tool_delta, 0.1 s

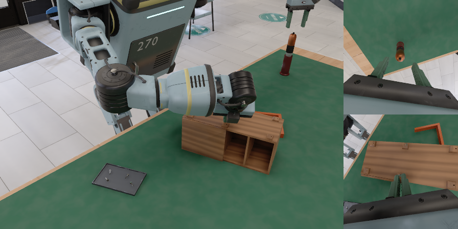R 173 576 791, 2 84 55, 100 3 -8, 6. L 564 498 1411, 0 100 0, -99 0 -15, 62. Base. Camera 752, 0 58 82, 100 1 0

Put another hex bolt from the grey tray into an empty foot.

R499499502499500500494 B500500500
